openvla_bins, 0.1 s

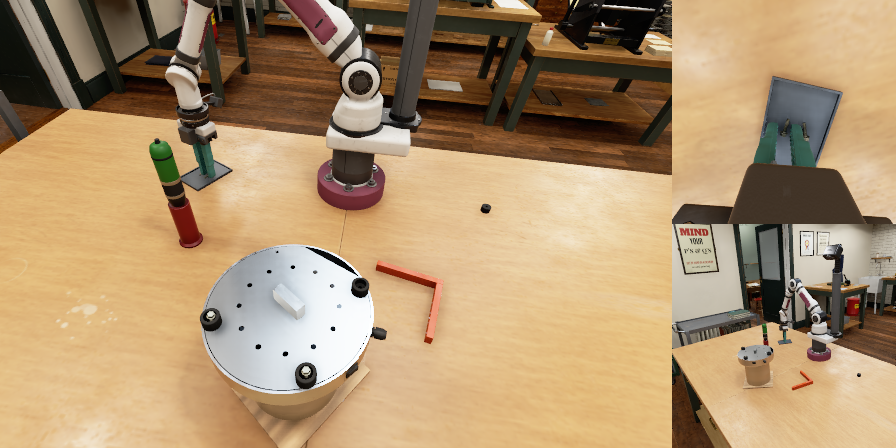R -329 -136 890, -5 72 69, -88 -36 31, 14. Camera 552, 5 -72 -69

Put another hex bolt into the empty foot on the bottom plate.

128 128 128 128 128 128 44
